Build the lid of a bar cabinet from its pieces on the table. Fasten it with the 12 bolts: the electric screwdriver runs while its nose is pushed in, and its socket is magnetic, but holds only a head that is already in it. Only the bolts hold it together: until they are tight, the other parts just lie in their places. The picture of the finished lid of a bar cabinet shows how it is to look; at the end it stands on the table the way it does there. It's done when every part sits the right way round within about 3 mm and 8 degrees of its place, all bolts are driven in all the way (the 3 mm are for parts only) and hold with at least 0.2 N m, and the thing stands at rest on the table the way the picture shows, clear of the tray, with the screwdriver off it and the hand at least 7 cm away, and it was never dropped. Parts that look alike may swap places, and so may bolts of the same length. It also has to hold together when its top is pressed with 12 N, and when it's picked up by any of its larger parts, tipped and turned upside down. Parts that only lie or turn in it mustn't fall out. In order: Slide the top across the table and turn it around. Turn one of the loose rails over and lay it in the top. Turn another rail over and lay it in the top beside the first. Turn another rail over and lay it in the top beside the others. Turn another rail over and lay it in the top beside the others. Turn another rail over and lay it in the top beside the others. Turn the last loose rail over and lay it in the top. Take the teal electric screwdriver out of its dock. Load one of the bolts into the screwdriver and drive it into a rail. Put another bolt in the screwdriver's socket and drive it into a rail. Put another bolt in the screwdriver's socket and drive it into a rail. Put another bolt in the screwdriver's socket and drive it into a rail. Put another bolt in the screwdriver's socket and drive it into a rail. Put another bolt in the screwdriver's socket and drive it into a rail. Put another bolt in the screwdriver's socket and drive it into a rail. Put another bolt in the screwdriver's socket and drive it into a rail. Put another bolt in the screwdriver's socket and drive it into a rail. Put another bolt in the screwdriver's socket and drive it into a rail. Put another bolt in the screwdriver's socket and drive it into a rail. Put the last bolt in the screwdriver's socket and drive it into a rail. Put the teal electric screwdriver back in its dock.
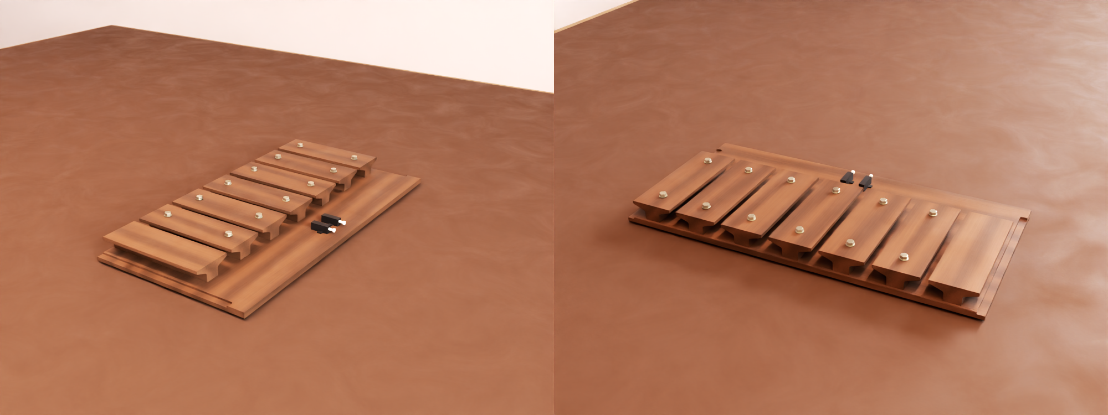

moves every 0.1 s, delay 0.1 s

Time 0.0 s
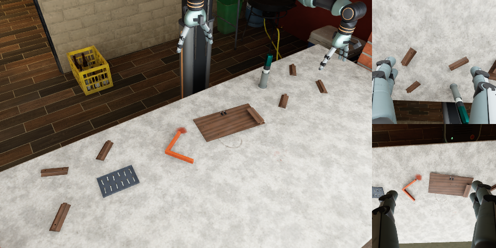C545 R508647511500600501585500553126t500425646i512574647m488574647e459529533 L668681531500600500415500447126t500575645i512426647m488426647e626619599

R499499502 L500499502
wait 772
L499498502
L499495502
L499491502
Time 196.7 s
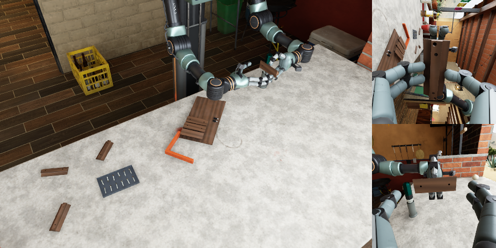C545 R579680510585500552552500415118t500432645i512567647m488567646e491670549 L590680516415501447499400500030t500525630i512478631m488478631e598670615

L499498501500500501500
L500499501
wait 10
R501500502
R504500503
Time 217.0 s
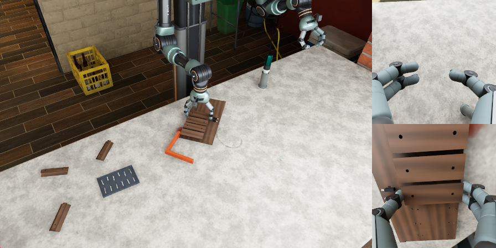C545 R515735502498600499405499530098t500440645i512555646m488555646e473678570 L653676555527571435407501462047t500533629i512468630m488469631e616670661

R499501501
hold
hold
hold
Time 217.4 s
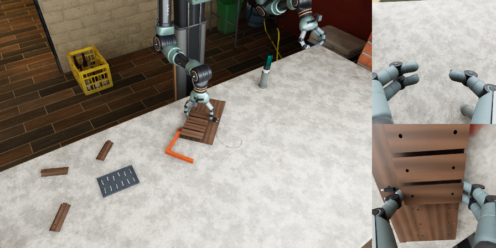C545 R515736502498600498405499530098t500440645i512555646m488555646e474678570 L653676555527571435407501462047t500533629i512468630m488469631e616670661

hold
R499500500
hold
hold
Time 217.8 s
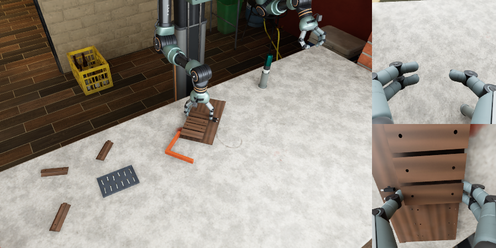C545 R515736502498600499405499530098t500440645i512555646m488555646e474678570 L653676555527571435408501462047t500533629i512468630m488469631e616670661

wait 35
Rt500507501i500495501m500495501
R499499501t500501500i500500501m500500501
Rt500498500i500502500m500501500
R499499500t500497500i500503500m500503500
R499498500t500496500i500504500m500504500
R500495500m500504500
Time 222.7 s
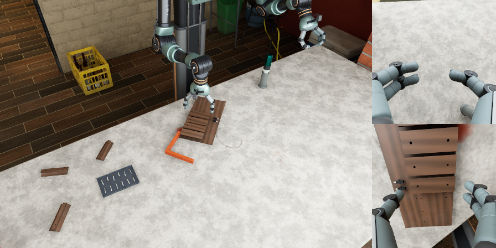C545 R515723502498600498405499530107t500437645i512561647m488561647e472678568 L653676555527571435407501462047t500533629i512468630m488469631e616670661

R500497500
hold
hold
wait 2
Rt500498501i500503500m500502500
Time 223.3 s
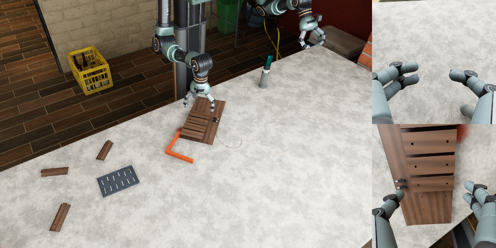C545 R515723502498600499405499530107t500437645i512561647m488561647e472678568 L653676555527571435407501462047t500533629i512468630m488469631e616670661

Rt500494501i500507500m500507500
Rt500490501i500511500m500511500
Rt500490500i500510500m500510500
Rm500507500
Rt500497499
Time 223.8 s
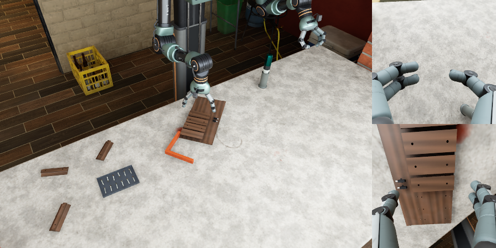C545 R515723502498600499405499530126t500425646i512574647m488574647e473678568 L653676555527571435407501462047t500533629i512468630m488469631e616670661

hold
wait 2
R499500501t500504500i500497500m500496500
R497501505500499500500t500512500i500488500m500488500
R495503511500498500500t500512500m500488500
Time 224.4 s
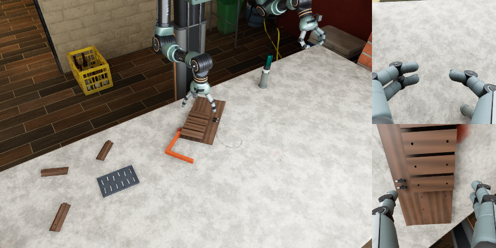C545 R515723502498600499405499530126t500427646i512572647m488572647e472678568 L653676555527571435407501462047t500533629i512468630m488469631e616670661

R493505521500497499500t500510499i500490499m500489499
R492507528501496499500t500507499i500490499m500490499
R493507526501496499500t500506500i500489500m500489500
R496505519t500505500i500488500m500488500
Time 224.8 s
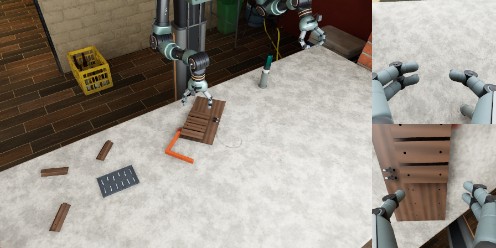C545 R512726512499600499403500525097t500441645i512555647m488555646e468679577 L653676555527571435407501462047t500533629i512468630m488469631e616670661

R498502510501499500500t500506500i500488499m500487498
Rt500507500i500488495m500488495
Rt500508500i500488490m500487489
Rt500509500i500487485m500488486
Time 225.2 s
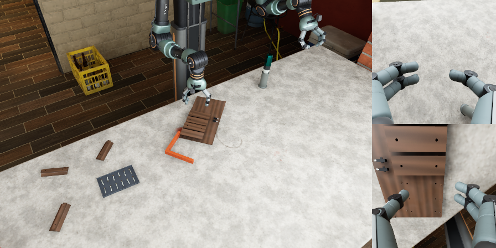C545 R512726514499600500403499524074t500449645i512540642m488539642e467679579 L653677555527571435407501462047t500533629i512468630m488469631e616670661

Rt500509496i500493490m500496493
Rt500509493i500497494m500497494
Rt500509489i500499497m500498497 B500498500
Rt500511488i500501500m500500499 B500491500
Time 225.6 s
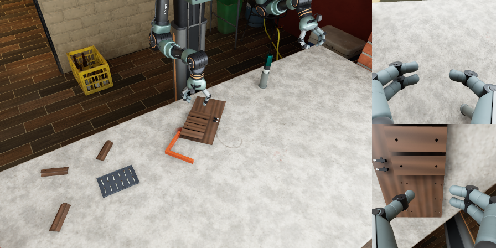C545 R511726514499600500403499524055t500461639i512532632m488532632e467679579 L653676555527571435407501462047t500533629i512468630m488469631e616670660

Rt500511496i500496498m500497499 B500482500
Rt500512500i500490497m500491497 B500473500
Rt500515499i500485494m500485494 B500465500
Rt500512495i500489496m500489495 B500457500
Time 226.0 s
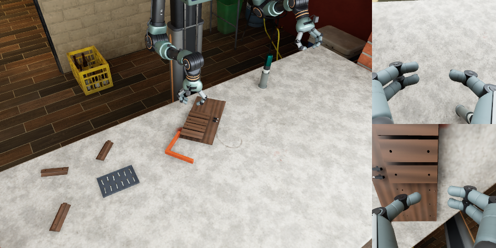C545 R503726509499600500403499524033t500475634i512524628m488524629e459679573 L644677550527571435407500462047t500533629i512468630m488469631e607670655

Rt500492497i500507502m500507502 B500450500
Rt500488498m500511504 B500444500
B501438500
B501433499
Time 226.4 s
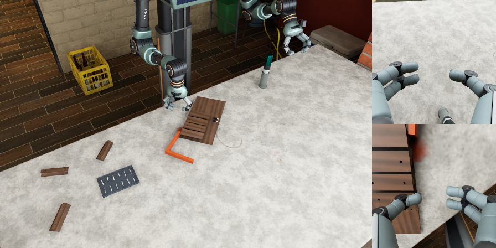C545 R484726497499600500403499524043t500469630i512529630m488529630e440679561 L625677538527571435407500462047t500533629i512468630m488469631e588670643

B500429499
B500427500
B500427500
B500425500
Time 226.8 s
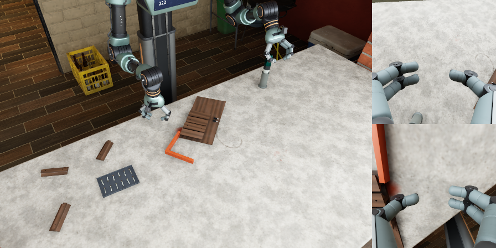C545 R462726483499600500403499524046t500468630i512531630m488531631e421679550 L603676523527571435407501462047t500533629i512468630m488469631e569670631

B500428500
B500430500
B500433499
B500438499
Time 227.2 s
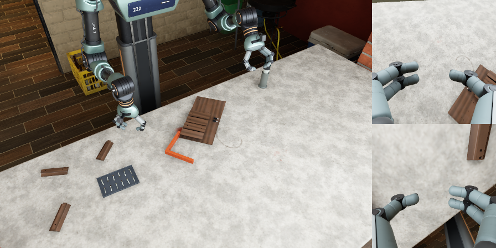C545 R433727465499600500403499525046t500468630i512531630m488531631e390679530 L574676505527571435407501462047t500533629i512468630m488469631e538670612

B501441500
B501449500
B500456500
B500463500
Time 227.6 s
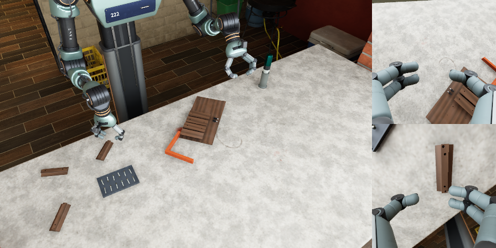C545 R414727453499600500403499525046t500468630i512531630m488531631e371679518 L555676493527571435407501462047t500533629i512468630m488469631e519670599

B500472500
B500480500
B500489500
hold
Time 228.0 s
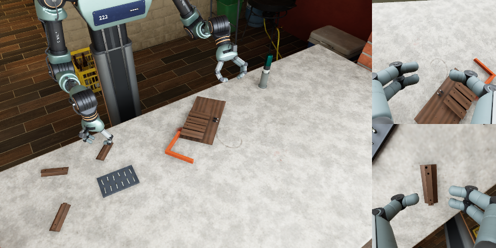C545 R406727448500600500403500525046t500468630i512531630m488531631e363679513 L548676488527571435407501462047t500533629i512468630m488469631e512670595

hold
hold
hold
hold
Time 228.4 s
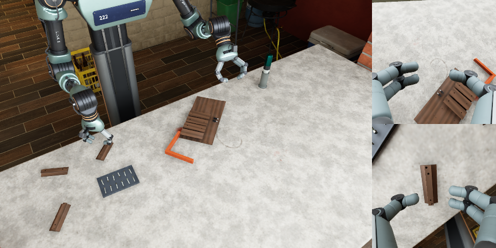C545 R407726449499600500403499525046t500468630i512531630m488531631e363679513 L549677489527571435407500462047t500533629i512468630m488469631e512670595

hold
hold
hold
hold
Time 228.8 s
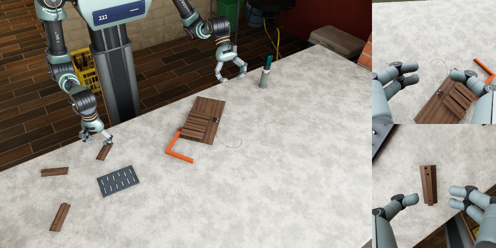C545 R407726448499600500403499525046t500468630i512531630m488531631e363679513 L548676489527571435407501462047t500533629i512468630m488469631e512670595

hold
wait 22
R500500501
R500502501
R501505502
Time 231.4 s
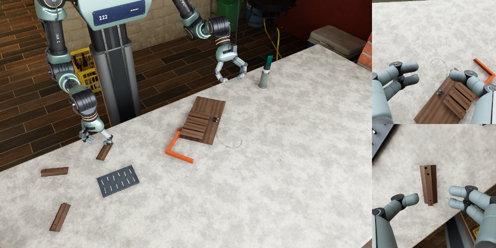C545 R407727448499600500403499525046t500468630i512531630m488531631e363679514 L548676489527571435407501462047t500533629i512468630m488469631e512670595

R502510503
R503515504
R503520503
R504522502
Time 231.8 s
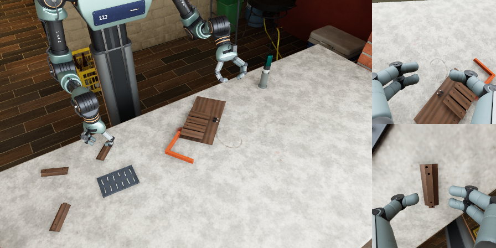C545 R408732450499600500403499525046t500468630i512531630m488531631e365679516 L548676489527571435407501462047t500533629i512468630m488469631e512670595

R503521502
R501516502
R500511502
R499506501
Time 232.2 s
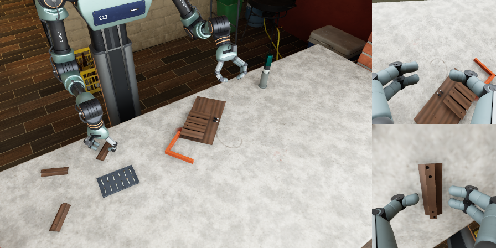C545 R409739450499600500403499525046t500468630i512531630m488531631e367679517 L548676489527571435407501462047t500533629i512468630m488469631e512670595

hold
hold
hold
hold
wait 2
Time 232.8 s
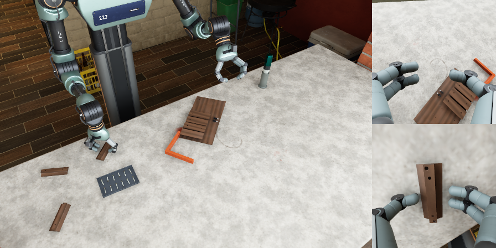C545 R409741450499600500403499525046t500468630i512531630m488531631e367679517 L548676489527571435407501462047t500533629i512468630m488469631e512670595

R500500501
R500501501
hold
R499501500
hold
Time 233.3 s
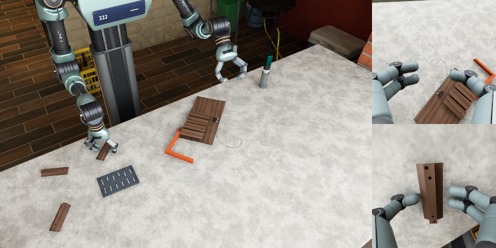C545 R409742450499600500403499525046t500468630i512531630m488531631e367679517 L548676489527571435407501462047t500533629i512468630m488469631e512670595

R499501500
hold
Rt500504500i500495500m500495500
R499501501
Rm500495500
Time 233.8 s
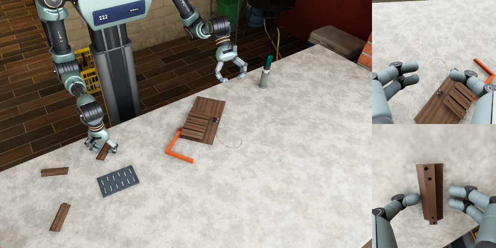C545 R409742450499600500403499525041t500470630i512528630m488528631e367679517 L548676489527571435407501462047t500533629i512468630m488469631e512670595

Rt500505500i500495500m500495500
Ri500495500m500495500
Rt500504500m500495500
Rt500498500i500495500m500495500
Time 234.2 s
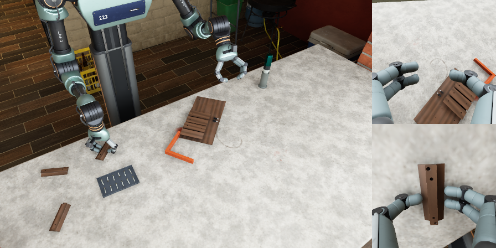C545 R409742450499600500403499525032t500474630i512523630m488523630e367679517 L548676489527571435407501462047t500533629i512468630m488469631e512670595

Rt500497500i500500501m500495500
Rt500501499i500499499m500499499
Rt500504499i500499499
Rt500505499i500497499m500498499
hold
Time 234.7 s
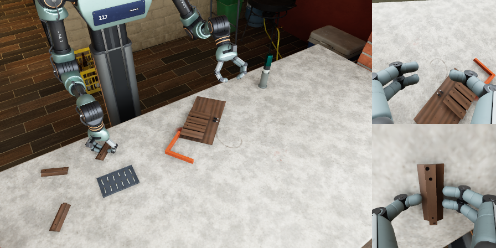C545 R409742450499600500403499525032t500473629i512521630m488521630e367679517 L548676489527571435407501462047t500533629i512468630m488469631e512670595

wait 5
Lt500503504i500497504m500496504
Lt500512512i500485513m500485513
Lt500525516i500470516m500470516
Lt500537512i500468512m500468512
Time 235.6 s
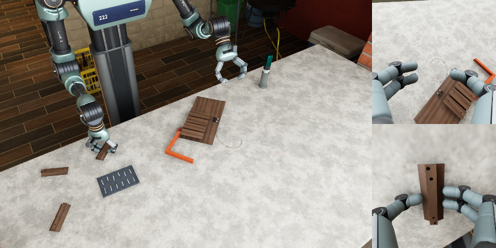C545 R409742450499600500403499525031t500473629i512521630m488521630e367679517 L548676489527571435407501462063t500540637i512460639m488459639e512670595

Li500473504m500473504
Lt500518500
Lt500507499i500493500m500493500
hold
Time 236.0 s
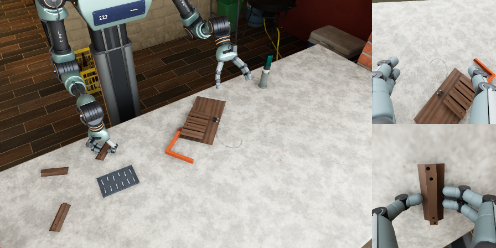C545 R409742450499600500403499525031t500473629i512521630m488521630e367679517 L548676489527571435407501462126t500574646i512427646m488427647e512670595

Lm500499500
hold
R499500500 L498500500t500495500i500505500m500505500
R499499500 L495503500499501501500
R499497500 L489508500498503502500m500504500
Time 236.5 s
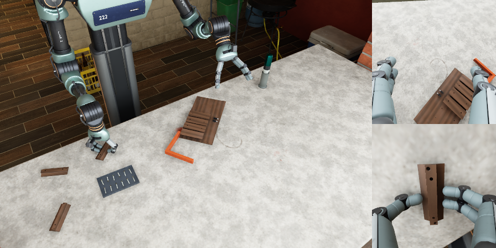C545 R409742450499600500403499525031t500473629i512521630m488521630e367679517 L548677489527571435407501462126t500574646i512427647m488427647e511670595

R499494500 L482513500497507504500t500497500
R499491500t500504498i500496498m500497499 L474518500495511507500t500497501i500502501m500502501
R500488501t500506498i500495498m500496499 L468523500493516511500t500493502i500506502m500506502
R503486502500500499500m500495499 L464527500491520514500t500489502i500509502m500509502
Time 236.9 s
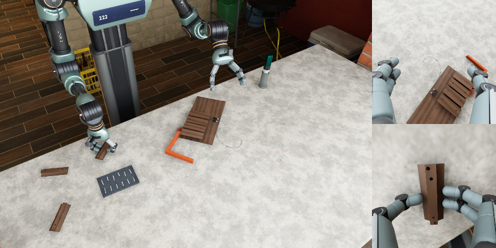C545 R409740450499600500403499525031t500474629i512521630m488521630e367679517 L539683488513569429404491474120t500568646i512432647m488432647e509670602

R510481504502499496500t500507498i500494498 L462528500488522516500t500490502i500508502
R519478508505498491500t500507497m500494498 L463527500487523517500t500493501i500506501m500506501
R530478512510496484500t500508497i500493498 L464527500487524517500t500508498i500495498m500495498
R537482516513495478500t500508496i500493497m500493497 L466527499486524516500t500510497
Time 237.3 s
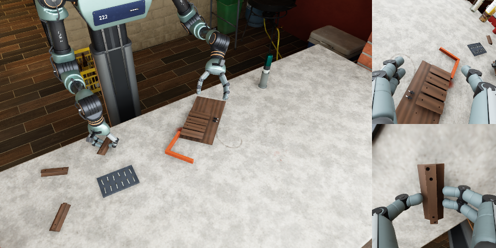C545 R414733452505600503403504523030t500474630i512521630m488521631e367679516 L525693488480558421404471502101t500558648i512440649m488440649e507669607

R539487517515495474500t500509496 L467527498486524517500
R537491517516495472500i500493497 L468526498486523517500
R538493517516495470500 L465528498486523516500
R537494516515495470500 L462529499486522515500
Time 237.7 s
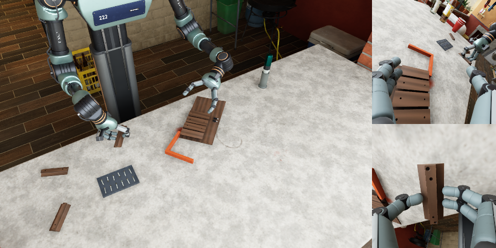C545 R432727460541587526409537520030t500474630i512521631m488521631e365679510 L509706487439530427424452544117t500568646i512434647m488434647e500675592

R537494516515496470500 L459527496487520514500i500499500
R537494516515496469500 L458524494489517512500m500499500
R538493517514497468500 L462518492493512508500
R539493517513498468500 L470512493497507504500
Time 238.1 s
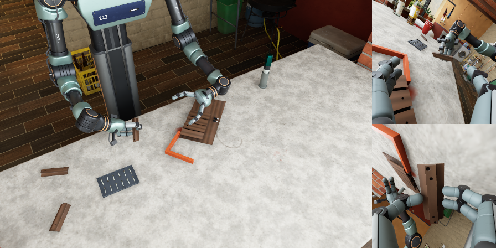C545 R446724466567561543426563524030t500474630i512521631m488521631e367679508 L494715486420506440446450568118t500568645i512433647m488434647e497676576

R540495517513498470500 L480506494
R541496516512499472500 L488502497500501500500
R537495514509499478500 L495500498
R530495513506500483500
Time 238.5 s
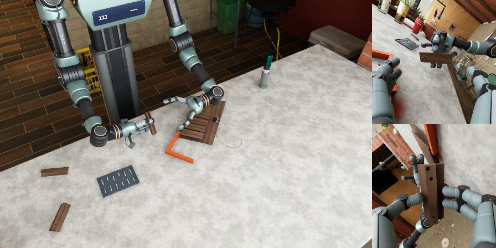C545 R466721473583514553461584538030t500474630i512521631m488521631e382677503 L485718483416501446452450573119t500569645i512433647m488433647e493676569

R520496510504500490500
R511497507502500495500
R505497503
hold
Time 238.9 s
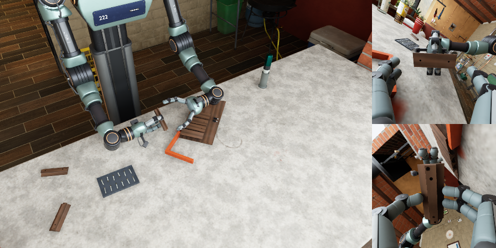C545 R474719476584500554473586542030t500474630i512521631m488521631e388676501 L485718483416501446452450572119t500569645i512433647m488433647e493676569

hold
hold
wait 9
L498499500
L495499499
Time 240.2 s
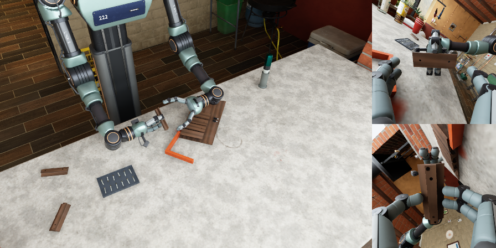C545 R474719476584501554472586542030t500474630i512521631m488521631e388676501 L485718483416501446452450572119t500569645i512433647m488433647e493676569

L492500496500500501500
L488500494
L485500492500501501500
L482500491500501501500
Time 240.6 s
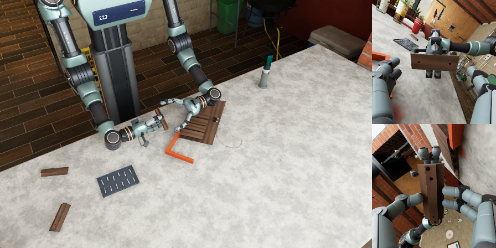C545 R474719476584501554472586542030t500474630i512521631m488521631e388676501 L481718481416501446453450572119t500569645i512433647m488433647e492677568

L483499490
L486499492
L491499495
L494500497
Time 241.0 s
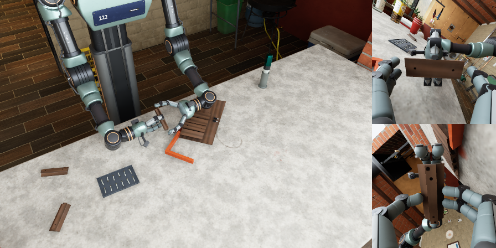C545 R474719476584501554472586542030t500474630i512521631m488521631e388676501 L475718477416500446454449573119t500569645i512433647m488433647e488677565

hold
hold
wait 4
Rm500493498
hold
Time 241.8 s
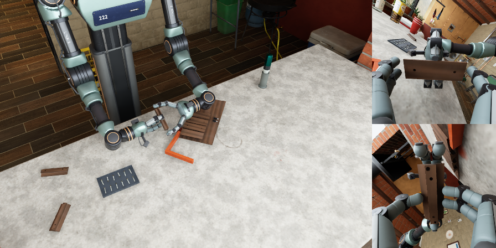C545 R474719476584501554472586542030t500474630i512521631m488521631e388676501 L474719476416500446454449573119t500569645i512433647m488433647e487677565

hold
Rt500509495
hold
Lt500495500i500504500m500504500
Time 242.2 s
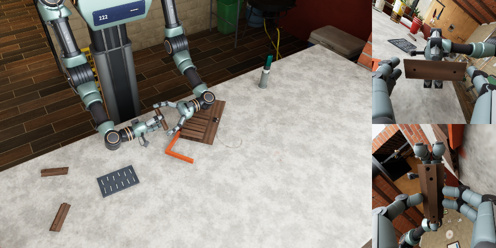C545 R474719476584501554472586542030t500474630i512521631m488521631e388676501 L474719476416500446454449573119t500569645i512433647m488433647e487677565

Rm500493497 Lt500494500
Rt500509496 Li500504500m500504500
Lt500497500i500504500m500504500
Li500504500m500504500
Lt500498500i500504500m500504500
Lt500498500i500504500m500504500
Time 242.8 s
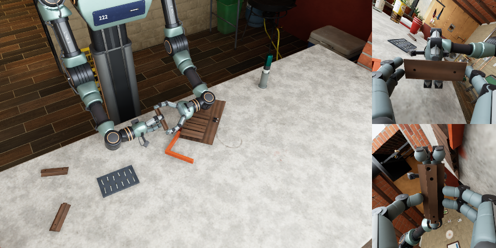C545 R474719476584501554472586542030t500474630i512521631m488521631e388676501 L474719476416500446454449573103t500561645i512441647m488441647e487677565

Lt500497500i500504500m500504500
Lt500502500i500504500m500504500
Lt500502500i500504500m500504500
Lt500498500i500501500m500501500
Lt500495500i500502500m500502500
Lt500494500i500503500m500503500
hold
Lt500496501m500504501
Li500504501
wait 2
Rt500508496 Lm500504500
Rt500504499i500497499m500497499 Lt500492501i500507500m500507500
Rt500499500i500501500m500501500 Lt500488501i500510500m500510500
Rt500498500i500502500m500502500 Lt500487501i500510501m500510501
Rt500496500i500504500m500504500 Lt500487501i500511501m500511501
